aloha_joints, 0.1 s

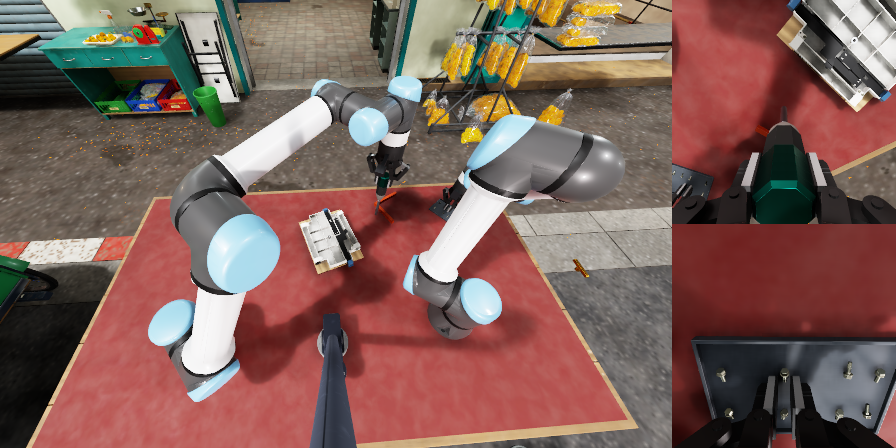R joints -35 19 117 128 88 -164, 530 -575 30, -10 12 -99, -78 -63 0, 10. L joints 48 33 51 82 90 18, 441 -199 318, -3 0 -100, 50 87 -1, 33. Camera -89 -5 852, 56 -4 -83, -6 -100 0
[0.830, 0.579, 0.884, 1.430, 1.563, 0.307, 0.39, -0.614, 0.330, 2.049, 2.230, 1.534, -2.869, 0.11]

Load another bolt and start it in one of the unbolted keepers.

[0.831, 0.578, 0.884, 1.431, 1.566, 0.308, 0.00, -0.614, 0.337, 2.052, 2.239, 1.534, -2.869, 0.11]
